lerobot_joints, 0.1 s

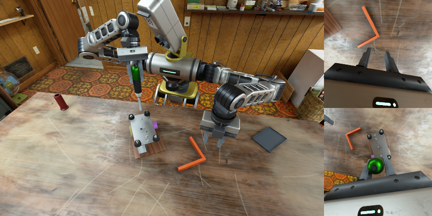R joints 120 31 -67 106 -72 100 -130, 369 -59 308, 36 23 -90, 54 -84 0, 31. L joints 112 52 -90 90 -76 106 -140, 460 280 171, 0 0 -100, 0 100 0, 39. Torso joints 226. Base. Camera 822 219 635, -69 -26 -68, -34 94 -1
{"right_j1.pos": 120.3, "right_j2.pos": 31.4, "right_j3.pos": -67.4, "right_j4.pos": 105.6, "right_j5.pos": -71.8, "right_j6.pos": 100.4, "right_j7.pos": -130.5, "right_grip.pos": 28, "left_j1.pos": 111.7, "left_j2.pos": 51.5, "left_j3.pos": -90.3, "left_j4.pos": 89.6, "left_j5.pos": -76.3, "left_j6.pos": 106.4, "left_j7.pos": -139.8, "left_grip.pos": 35, "t1.pos": 225.5, "forward.pos": 0.0, "left.pos": 0.0, "turn_left.pos": 0.0}

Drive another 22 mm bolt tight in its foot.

{"right_j1.pos": 119.6, "right_j2.pos": 29.3, "right_j3.pos": -65.6, "right_j4.pos": 106.2, "right_j5.pos": -70.8, "right_j6.pos": 98.9, "right_j7.pos": -133.1, "right_grip.pos": 0, "left_j1.pos": 111.7, "left_j2.pos": 51.5, "left_j3.pos": -90.3, "left_j4.pos": 89.7, "left_j5.pos": -76.3, "left_j6.pos": 106.4, "left_j7.pos": -139.8, "left_grip.pos": 35, "t1.pos": 225.6, "forward.pos": -0.2, "left.pos": 0.0, "turn_left.pos": 0.0}
